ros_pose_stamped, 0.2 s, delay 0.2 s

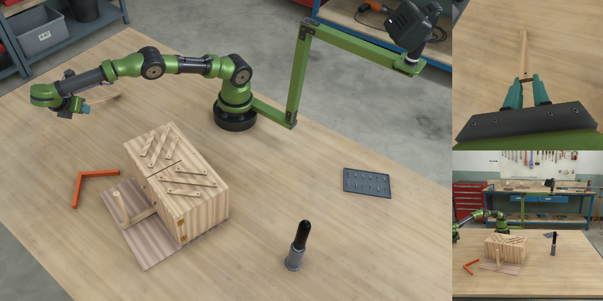R 412 -334 900, -54 -29 -79, -48 88 0, 24. Camera 813 622 1745, -50 -41 -76, -63 77 0
pose: {position: {x: 0.4123, y: -0.3339, z: 0.8999}, orientation: {x: 0.234, y: -0.917, z: 0.079, w: 0.314}}
gripper: {position: 0.0238}

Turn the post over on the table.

pose: {position: {x: 0.4345, y: -0.3211, z: 0.8567}, orientation: {x: 0.243, y: -0.949, z: 0.049, w: 0.195}}
gripper: {position: 0.0216}
